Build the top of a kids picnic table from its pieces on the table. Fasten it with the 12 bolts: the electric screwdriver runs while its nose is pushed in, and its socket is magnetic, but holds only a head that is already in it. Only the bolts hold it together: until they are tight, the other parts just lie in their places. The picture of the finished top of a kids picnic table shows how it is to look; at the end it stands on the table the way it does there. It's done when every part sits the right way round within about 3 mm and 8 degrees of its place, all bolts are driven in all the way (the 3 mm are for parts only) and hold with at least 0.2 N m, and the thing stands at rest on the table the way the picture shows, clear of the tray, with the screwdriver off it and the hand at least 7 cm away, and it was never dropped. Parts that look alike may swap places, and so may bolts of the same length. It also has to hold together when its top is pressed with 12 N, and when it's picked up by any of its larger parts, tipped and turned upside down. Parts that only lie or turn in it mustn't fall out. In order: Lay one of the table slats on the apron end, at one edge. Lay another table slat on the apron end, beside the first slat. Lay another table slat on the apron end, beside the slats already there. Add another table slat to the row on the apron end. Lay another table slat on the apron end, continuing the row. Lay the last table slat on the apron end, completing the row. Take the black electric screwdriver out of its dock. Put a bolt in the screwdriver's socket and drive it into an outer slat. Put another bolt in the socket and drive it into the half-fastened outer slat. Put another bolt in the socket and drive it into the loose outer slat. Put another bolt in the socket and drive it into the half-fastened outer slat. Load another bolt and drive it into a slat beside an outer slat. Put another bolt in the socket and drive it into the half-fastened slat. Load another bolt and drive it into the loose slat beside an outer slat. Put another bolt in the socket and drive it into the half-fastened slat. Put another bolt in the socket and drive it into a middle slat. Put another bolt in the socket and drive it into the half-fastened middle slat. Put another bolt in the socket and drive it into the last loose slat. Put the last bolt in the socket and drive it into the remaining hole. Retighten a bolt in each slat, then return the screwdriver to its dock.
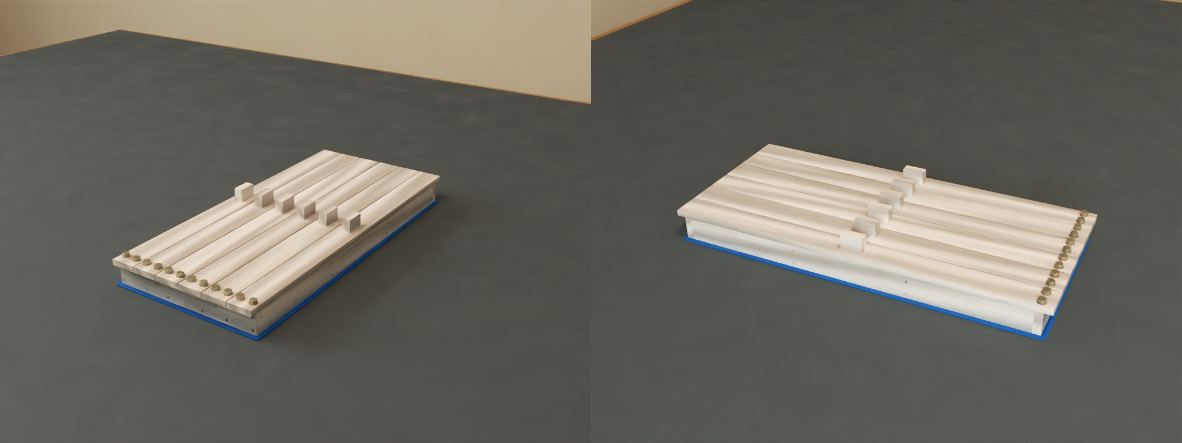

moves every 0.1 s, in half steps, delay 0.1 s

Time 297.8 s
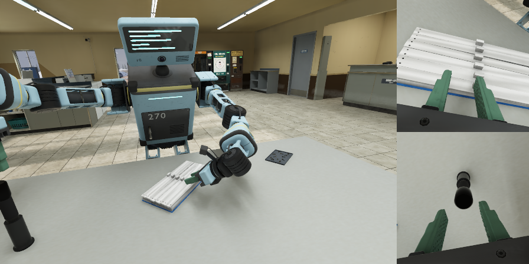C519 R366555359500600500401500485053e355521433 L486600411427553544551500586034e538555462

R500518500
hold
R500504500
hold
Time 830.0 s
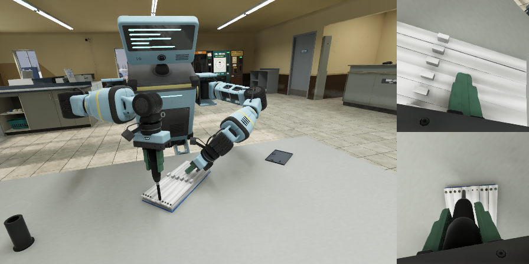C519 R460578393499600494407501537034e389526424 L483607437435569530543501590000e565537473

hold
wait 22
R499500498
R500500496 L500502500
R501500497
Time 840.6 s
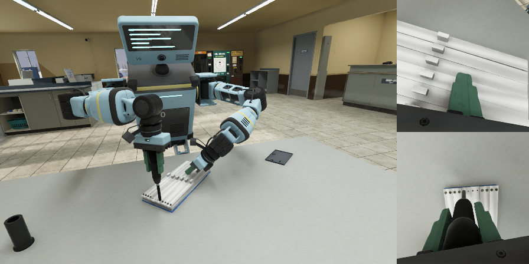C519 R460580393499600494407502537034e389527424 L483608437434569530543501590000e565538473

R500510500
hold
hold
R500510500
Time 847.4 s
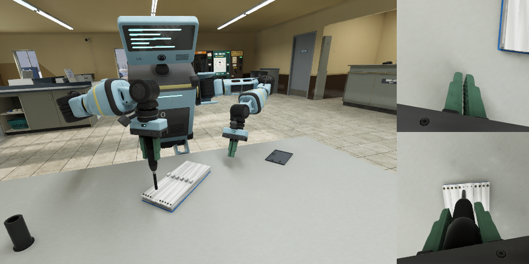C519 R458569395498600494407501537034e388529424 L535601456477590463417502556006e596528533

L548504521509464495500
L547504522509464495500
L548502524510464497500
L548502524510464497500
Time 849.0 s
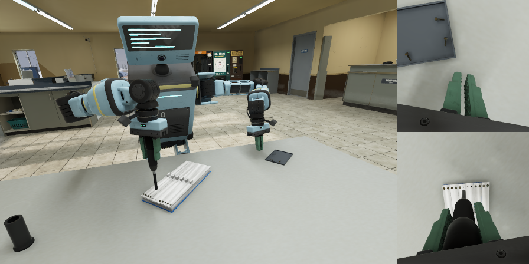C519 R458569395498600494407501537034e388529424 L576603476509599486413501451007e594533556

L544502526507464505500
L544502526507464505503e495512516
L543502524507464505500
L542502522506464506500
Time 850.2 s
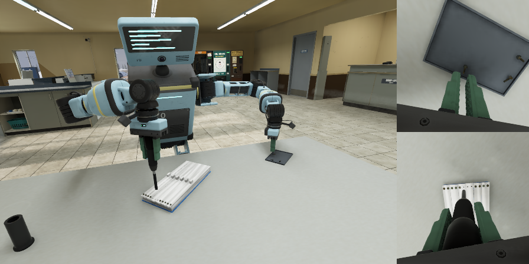C519 R458569395498600494407501537034e388529424 L596610487502600501453501411010e593535562

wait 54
L500502500501500502500
L501506497503500505500
L503510498505500509500
L508512498507502512500
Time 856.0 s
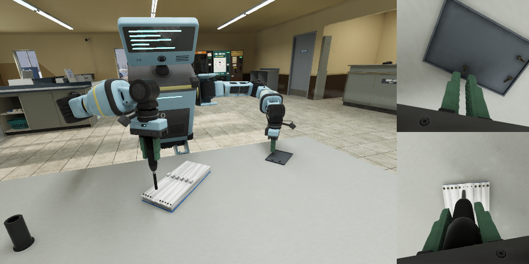C519 R458569395498600494407501537034e388529424 L596611487500600501453501412010e593535560

L508514498508502514500
L503512498505500509500
L502510499502500503500
L500506500
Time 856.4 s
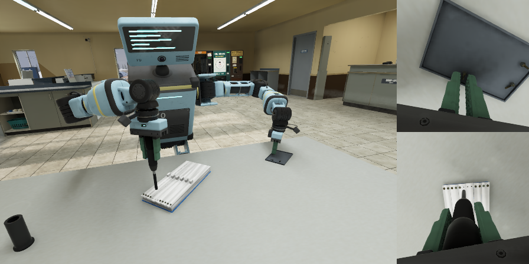C519 R458569395498600494407501537034e388529424 L597613486492599506453502412010e594535556

L500504500
L500504500
L501504502
hold
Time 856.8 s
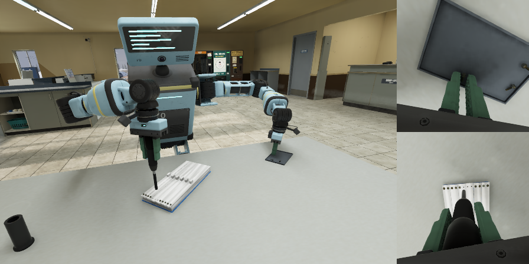C519 R458569395498600494407501537034e388529424 L597615486492599506452502412010e594535555

hold
L500502500500500500497
hold
hold
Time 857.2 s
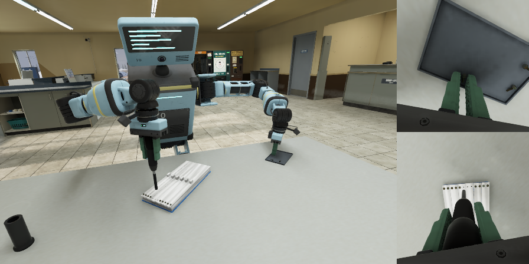C519 R458569395498600494407501537034e388529424 L597615486492599507452502412008e594535555

hold
hold
L503502496
L505502493
L507502492
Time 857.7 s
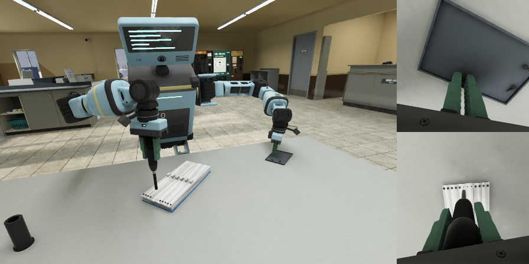C519 R458569395498600494407501537034e388529424 L597615486492599507452502412007e594535555

L505500493
L505500493
L504500495500500500503
hold
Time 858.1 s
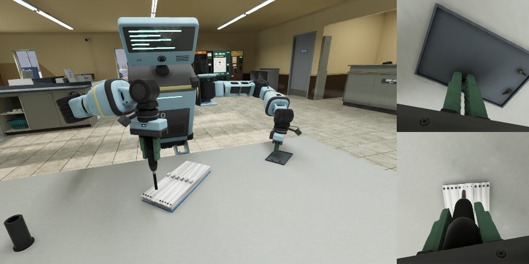C519 R458569395498600494407501537034e388529424 L599615484492599506452502412007e595534553

hold
L497498499498500497500
L496496500496500493500
L495494503493500488500
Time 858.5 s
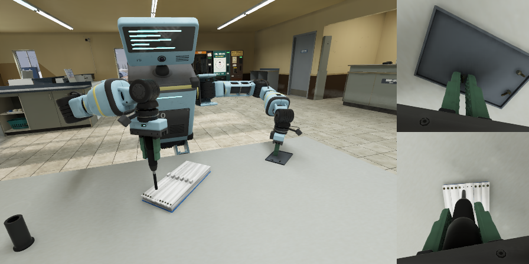C519 R458569395498600494407501537034e388529424 L599615484492600506452502412009e595534553

L495494503492500486500
L495494503494500490500
L497496502497500495500
hold
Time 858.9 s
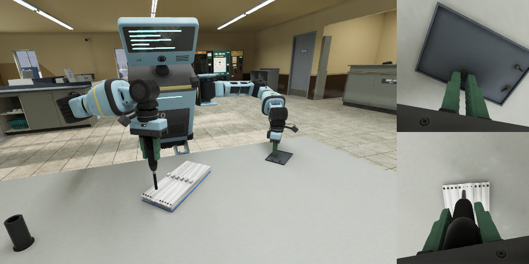C519 R458569395498600494407501537034e388529424 L598614485501600501453502412009e594535557

hold
hold
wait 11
L500500500499500498504
L500500500499504498500
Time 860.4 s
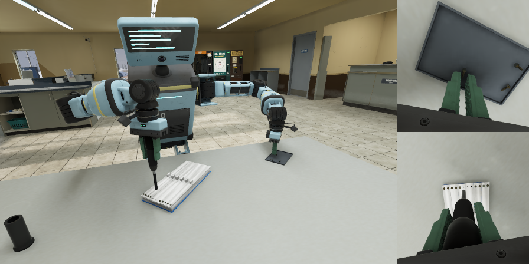C519 R458569395498600494407501537034e388529424 L598613485502600501453502412009e594535558

L501502502500508500500
L501502502500514500500
L499502503500518500500
L499504503500516500500
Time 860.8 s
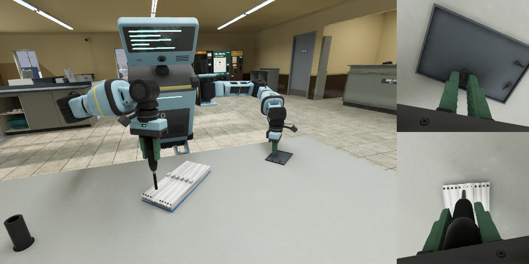C519 R458569395498600494407501537034e388529424 L598614485503600500446502416013e594535558

L501506502
L500506500500502500503
L500506500
L500506500500500500495
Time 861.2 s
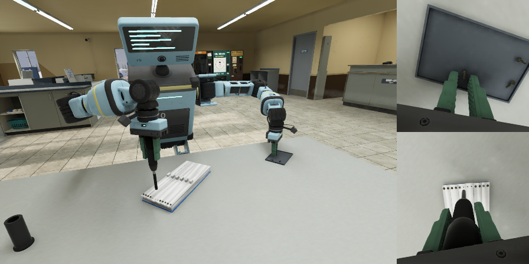C519 R458569395498600494407501537034e388529424 L598615485502600500441502419016e594535558

hold
L500504500
L500504500500500500489
hold
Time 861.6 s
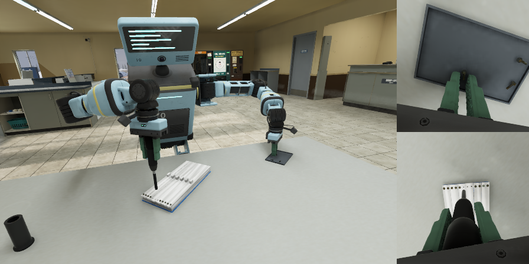C519 R458569395498600494407501537034e388529424 L597616485502600500441501419006e594535558

hold
hold
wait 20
L502496503
L501484502
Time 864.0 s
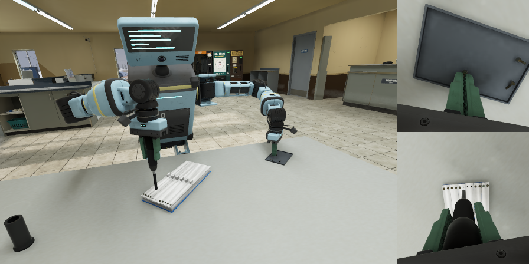C519 R458569395498600494407501537034e388529424 L597616485502600500441501419002e594535558

L494466497500506500500
L486450492499516498500
L479452487495526496500
L476468481495532496500
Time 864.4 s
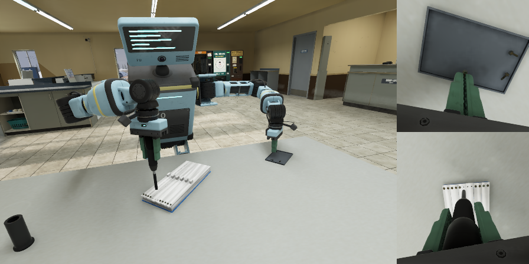C519 R458569395498600494407501537034e388529424 L596609484503600500437502422002e593535559

L472486479495536496500
L470494480495538496500
L469496478494538497500
L469498478494536497500
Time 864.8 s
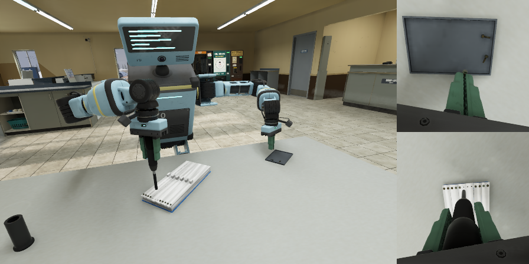C519 R458569395498600494407501537034e388529424 L590604480506600495419502442002e594534559

L469498478494536497500
L470498480492536498500
L468498479492536498500
L468498479492538498500
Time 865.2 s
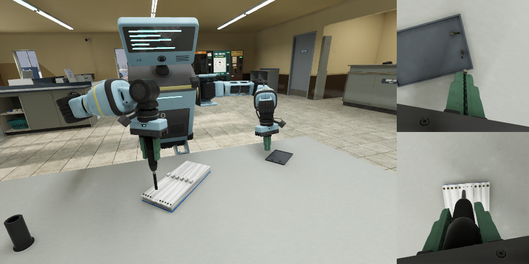C519 R458569395498600494407501537034e388529424 L584604476506599488406502466002e594534557

L468498476492538498500
L467498477491536500500
L465498478491536500500
L466498480491536500500
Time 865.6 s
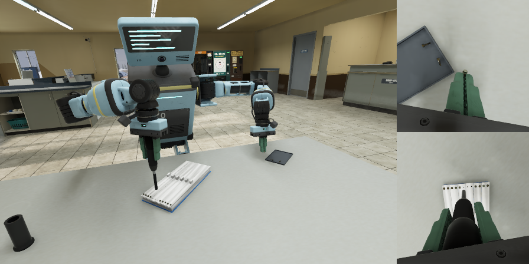C519 R458569395498600494407501537034e388529424 L577603471503598480400502493002e595534554

L465498478491536500500
L464496477490536503500
L463496475490536503500
L463498475489536504500
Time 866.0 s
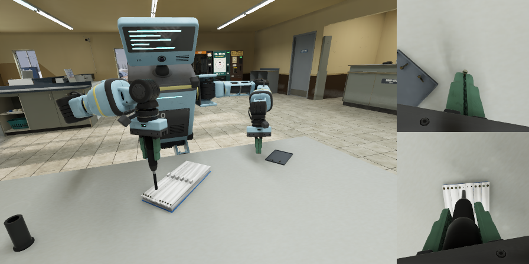C519 R458569395498600494407501537034e388529424 L569603466496596474402502520002e595534552

L461498476489536504500
L459496477490536506500
L459496477488534507500
L458496475488534507500e502494476
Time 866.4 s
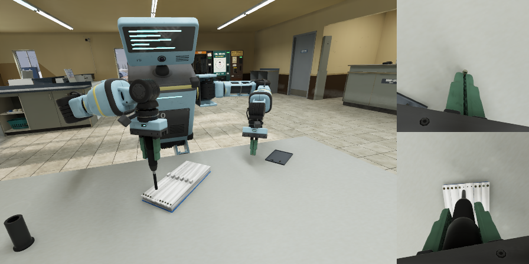C519 R458569395498600494407501537034e388529424 L561602461485594469411501546002e596534548

L457498476489534509500
L456496474490534510500
L455498477490534510500
L454496475488534511500e501494465
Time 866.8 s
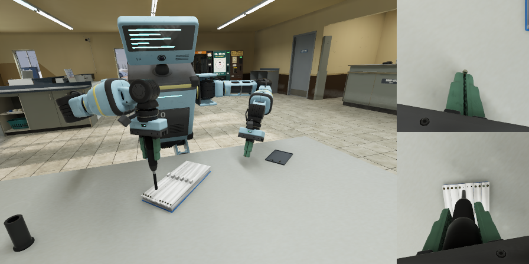C519 R458569395498600494407500537034e388529424 L551602455471590467426501567002e596533542

L454496475489534513500
L453494474490534515500
L451496477490534515500
L450494476491532517500
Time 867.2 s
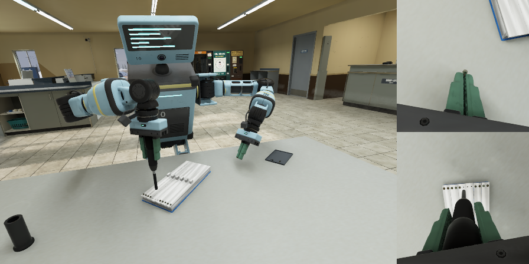C519 R458569395498600494407501537034e388528424 L541601450455584469446501584002e596533534

L450496476492532518500e496502447
L451494475492532518500
L452490476493532520500
L448490477496532521500
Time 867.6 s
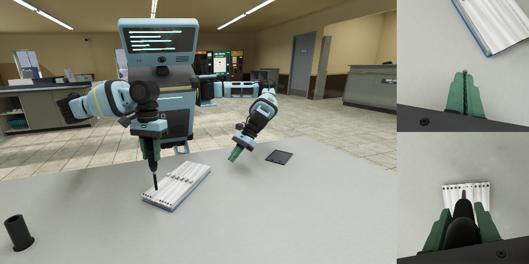C519 R458569395498600494407500537034e388530424 L530600444438575477467501594002e595534523

L446494478496530521500
L448492477497528523500
L448492477498528524500
L445494476500528525500
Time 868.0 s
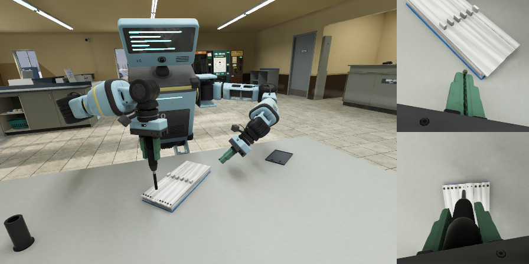C519 R458569395498600494407501537034e388530424 L519598439423563491490501599002e591538510

R503496505 L444494474500528525500
R507492512e503484501 L447492475500526525500
R515486526e505470502 L447492475503526526500
R525476544500500500500 L447490475506524527500
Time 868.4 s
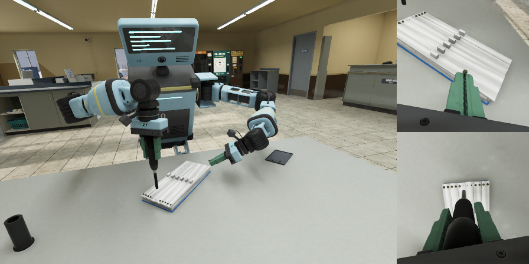C519 R458568396498600494407500537034e388529424 L507596433412547509511501599002e584546496

R534470561e520474503 L444492474507524528500
R541464573e525456504 L446490473507524528500
R544462578 L441490476509522527500e421538437
R542464579 L435494482510520526500
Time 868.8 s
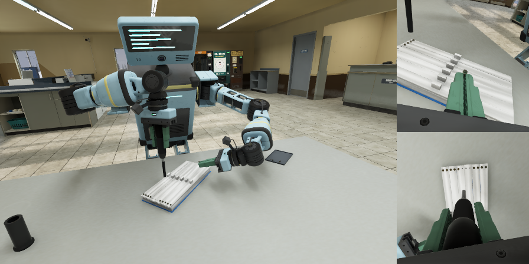C519 R465562408498600494407501537034e392521425 L495594427408527528529501596002e570554481

R541460573e534452511 L433488487508516523500
R536476567 L434502505509512516500
R527484552e525474509 L444500511505508509500
R515502531 L459504514
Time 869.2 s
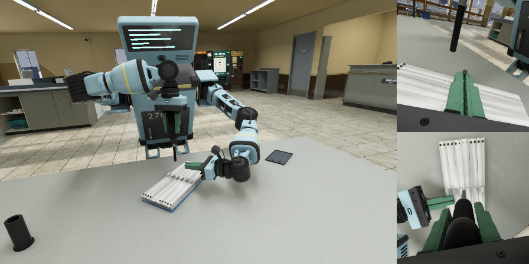C519 R474555424498600494407500537034e399512427 L481592425409509541541500591002e553561472

R506506510 L475502509
R501504502
hold
R500498500
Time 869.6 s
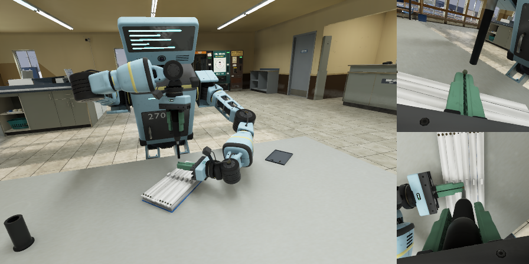C519 R476556428498600494407500537034e401512427 L475593427410508542543500591002e552563471

hold
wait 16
R499500498
R497504495
R496508493
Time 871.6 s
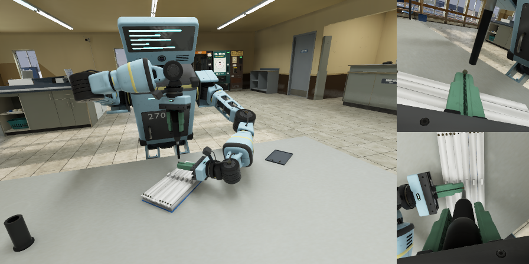C519 R476556428498600494407500537034e401512427 L475593427410508542542500591002e552563471

R496510493
R497508495 L500498500
R499506498
R500504500
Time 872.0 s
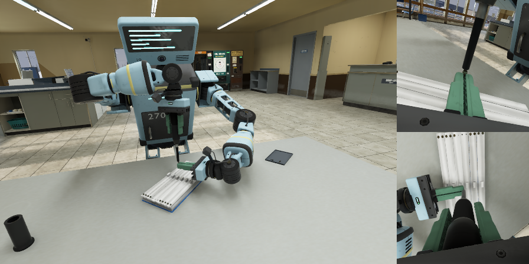C519 R475558426498600494407500537034e400513427 L475593427410508542542500591002e552563471

R500502500
R500502500
hold
R502502499
L500498500501500502500
R502504499
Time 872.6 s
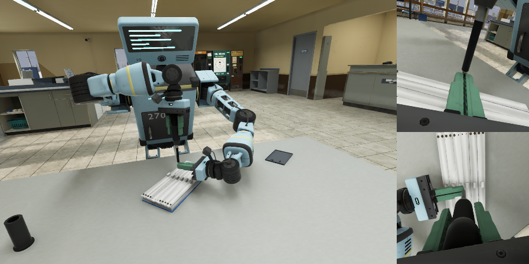C519 R475559426498600494407500537034e400514427 L475593427410508542542500591002e552563471

hold
R500506500
R500508500
R500508500
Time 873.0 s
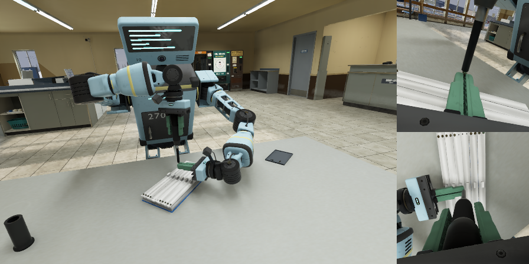C519 R475560426498600494407500537034e400514427 L475594427410508542542500591002e552563471

R500508500
R498510501
R498510501
R498508501
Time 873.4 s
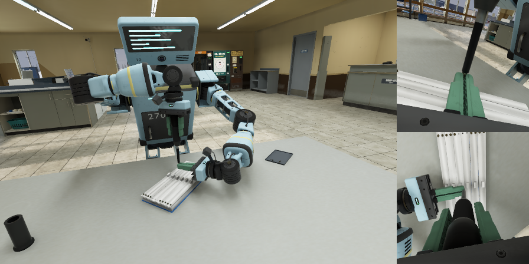C519 R475560426498600494407500537034e400514427 L475594427410508542542500591002e552563471

hold
hold
hold
hold
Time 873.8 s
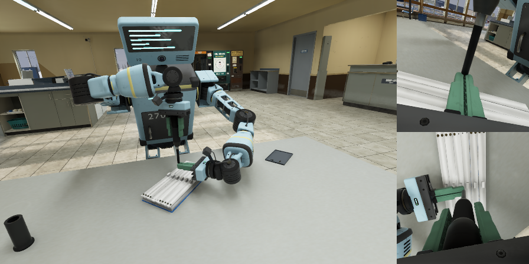C519 R475561426498600494407500537034e400515426 L475593427410508542543500590002e552563471

hold
hold
hold
hold
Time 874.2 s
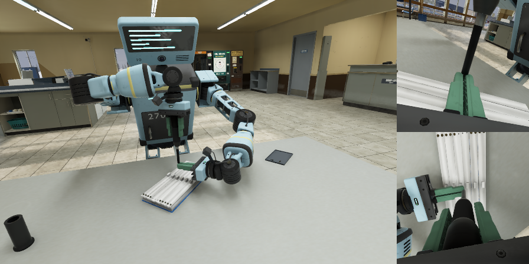C519 R475561426498600494407500537034e400515426 L475593427410508542543500591003e552563471

hold
hold
hold
hold
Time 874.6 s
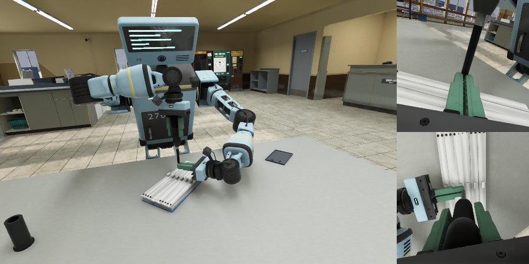C519 R475561426498600494407500537034e400515426 L475593427410508542542500591003e552563471

hold
hold
hold
hold
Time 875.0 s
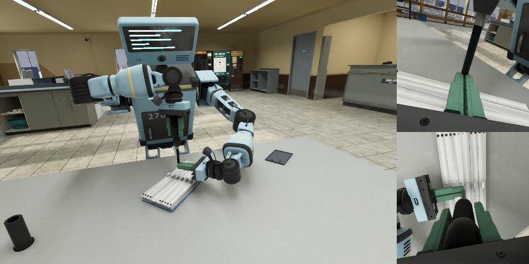C519 R475561426498600494407500537034e400515426 L475593427410508542543500591002e552563471

hold
hold
hold
hold
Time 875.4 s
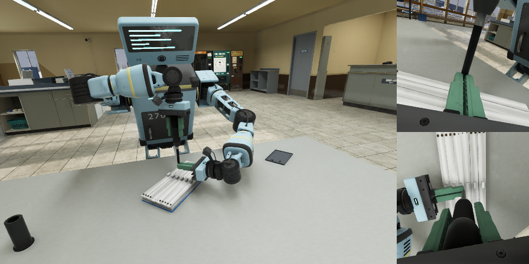C519 R475561426498600494407500537034e400515426 L475593427410508542543500590003e552563471

hold
hold
L500498500500500500514
L500498500500500500509
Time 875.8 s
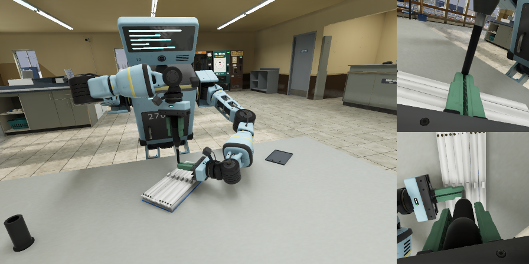C519 R475561426498600494407500537034e400515426 L475593427410508542542500591003e552563471

hold
hold
R497494495 L504506500
R493488488 L514510497498500497500
